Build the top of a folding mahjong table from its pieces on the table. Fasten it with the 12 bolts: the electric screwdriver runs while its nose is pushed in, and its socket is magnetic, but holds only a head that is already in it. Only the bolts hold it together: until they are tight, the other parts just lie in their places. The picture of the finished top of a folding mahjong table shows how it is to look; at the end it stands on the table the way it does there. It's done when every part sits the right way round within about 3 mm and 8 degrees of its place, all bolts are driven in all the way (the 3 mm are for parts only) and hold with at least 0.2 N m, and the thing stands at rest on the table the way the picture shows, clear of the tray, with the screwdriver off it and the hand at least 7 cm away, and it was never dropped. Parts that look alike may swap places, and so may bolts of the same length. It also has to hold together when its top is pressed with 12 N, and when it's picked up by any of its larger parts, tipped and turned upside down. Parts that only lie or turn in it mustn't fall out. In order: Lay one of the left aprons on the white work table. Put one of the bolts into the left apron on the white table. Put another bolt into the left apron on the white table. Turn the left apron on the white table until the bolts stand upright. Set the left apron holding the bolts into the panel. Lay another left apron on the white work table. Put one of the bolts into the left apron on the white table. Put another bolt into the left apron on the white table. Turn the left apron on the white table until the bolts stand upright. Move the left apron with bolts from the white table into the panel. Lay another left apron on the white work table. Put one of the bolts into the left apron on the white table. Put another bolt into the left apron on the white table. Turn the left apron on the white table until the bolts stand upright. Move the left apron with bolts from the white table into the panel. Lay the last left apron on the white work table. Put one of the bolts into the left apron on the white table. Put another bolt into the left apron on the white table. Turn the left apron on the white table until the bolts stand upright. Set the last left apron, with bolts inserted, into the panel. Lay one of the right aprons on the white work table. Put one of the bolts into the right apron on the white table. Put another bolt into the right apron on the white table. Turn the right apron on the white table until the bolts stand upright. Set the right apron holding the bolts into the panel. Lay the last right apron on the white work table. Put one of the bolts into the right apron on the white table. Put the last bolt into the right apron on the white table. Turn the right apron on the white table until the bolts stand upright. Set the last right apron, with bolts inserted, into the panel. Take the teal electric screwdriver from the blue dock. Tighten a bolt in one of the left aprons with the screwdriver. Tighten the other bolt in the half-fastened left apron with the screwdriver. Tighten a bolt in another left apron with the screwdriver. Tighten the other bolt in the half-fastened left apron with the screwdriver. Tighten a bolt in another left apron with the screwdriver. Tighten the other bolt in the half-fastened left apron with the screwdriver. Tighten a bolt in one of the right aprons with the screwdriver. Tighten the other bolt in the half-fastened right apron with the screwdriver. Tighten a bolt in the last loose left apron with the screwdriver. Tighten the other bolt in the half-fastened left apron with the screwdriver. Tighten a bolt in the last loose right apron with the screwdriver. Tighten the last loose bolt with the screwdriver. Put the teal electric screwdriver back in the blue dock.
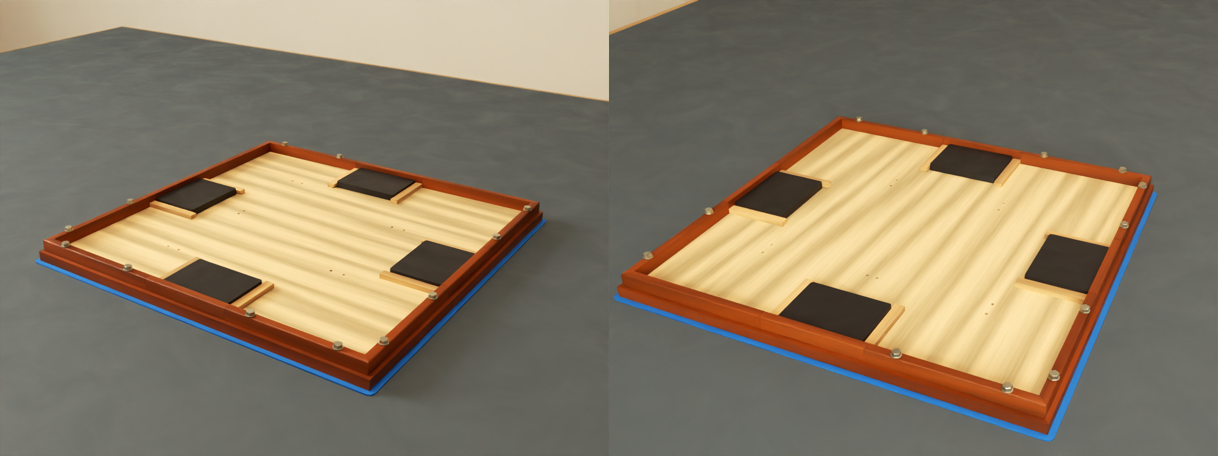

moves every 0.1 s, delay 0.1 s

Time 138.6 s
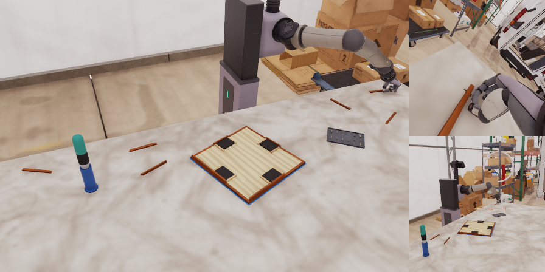C537 R727723641496599513598501522000t515534590i516543592m506537556r491535549e650638601

hold
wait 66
R499495501
R499487501
R499473501e489497490
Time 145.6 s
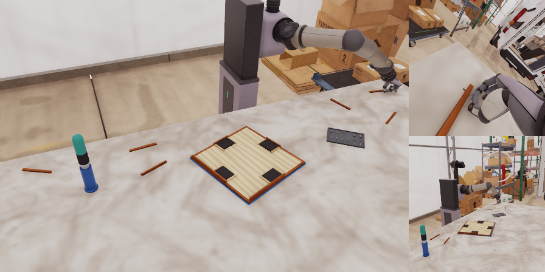C537 R728722640496599513598501522000t515534590i516543592m506537556r491535549e650638600

R500458501
R498448504
R496445508
R490456521501500501500e489490494
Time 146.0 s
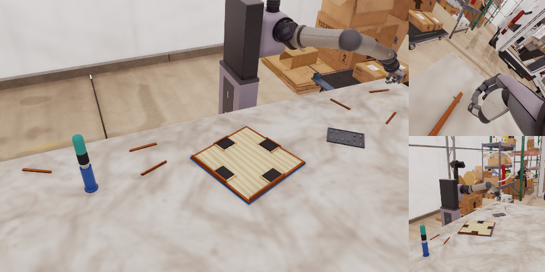C537 R727709641497599513598500522000t515534590i516543592m506537556r491535549e646637597

R483472536502500501500
R478487549503500501500
R475495556504500501500
R474499559504500501500e511483519
